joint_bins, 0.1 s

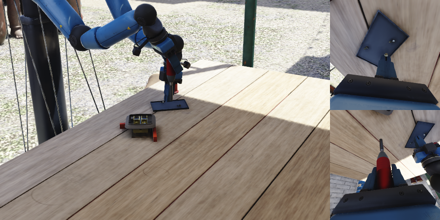R joints 3 42 76 26 -102 -52, 704 -148 239, 25 41 -88, -85 52 1, 38. L joints -20 33 62 8 -95 -93, 580 -2 47, -7 -12 -99, 91 -41 -1, 3. Torso joints 660. Base. Camera 1514 -1475 740, -50 77 -39, 84 54 -2

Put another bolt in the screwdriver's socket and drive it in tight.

128 128 128 128 128 128 76 128 129 127 130 129 136 0 128 128 128 128
